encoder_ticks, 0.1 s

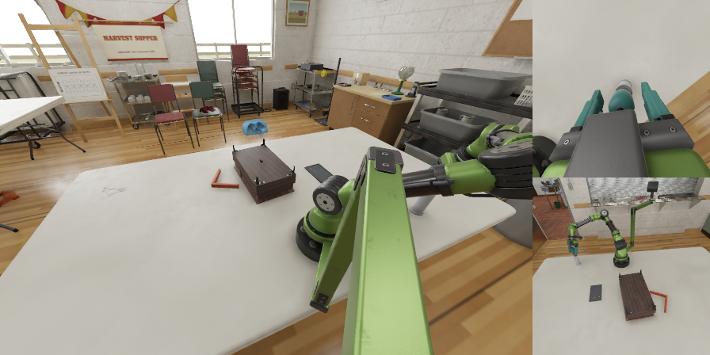R joints 21 -52 -97 100 -60 71 -53, -333 -305 159, 8 -36 -93, -98 -21 0, 70. Camera 16 421 561, 33 -73 -60, -91 -41 0
2282,1462,944,3183,1369,2851,1444,70

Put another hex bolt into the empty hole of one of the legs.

2311,1487,976,3161,1387,2903,1401,70
